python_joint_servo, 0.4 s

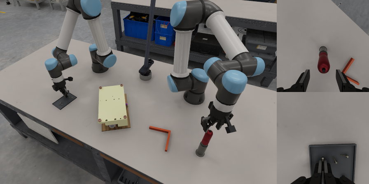R joints -20 8 135 143 90 -10, 474 -430 28, 0 0 -100, 18 98 0, 2. L joints -37 -9 113 104 90 3, 470 561 246, 0 0 -100, 64 -77 0, 55. Camera 1020 484 911, -63 -35 -69, -46 89 -2
right.servo_j([-0.351, 0.143, 2.362, 2.501, 1.573, -0.173])
right.gripper.move(0.002)
left.servo_j([-0.645, -0.161, 1.980, 1.816, 1.570, 0.052])
left.gripper.move(0.055)

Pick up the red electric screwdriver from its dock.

right.servo_j([-0.351, 0.145, 2.363, 2.504, 1.572, -0.174])
right.gripper.move(0.000)
left.servo_j([-0.641, -0.150, 2.012, 1.859, 1.570, 0.057])
